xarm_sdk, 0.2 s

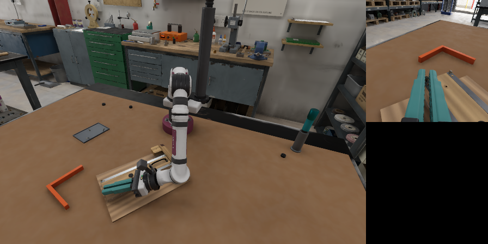R 516 -25 66, 43 -86 -28, -89 -45 0, 6. Camera 785 337 599, -78 -30 -55, -39 92 4
arm.set_servo_cartesian([515.9, -24.6, 66.1, -179.1, -73.9, -64.3])
arm.set_gripper_position(65)

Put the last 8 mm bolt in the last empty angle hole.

arm.set_servo_cartesian([515.9, -24.7, 65.6, -179.1, -73.9, -64.3])
arm.set_gripper_position(38)
